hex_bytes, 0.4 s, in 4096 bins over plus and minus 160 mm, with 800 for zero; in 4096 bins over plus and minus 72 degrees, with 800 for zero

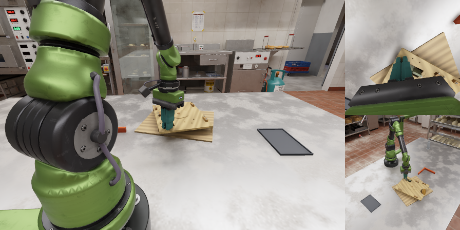R -20 264 481, -4 100 -4, -79 -1 62, 5. Camera 314, -1 43 90, 100 1 0

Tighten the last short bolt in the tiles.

8028198007ED8039CDEDE
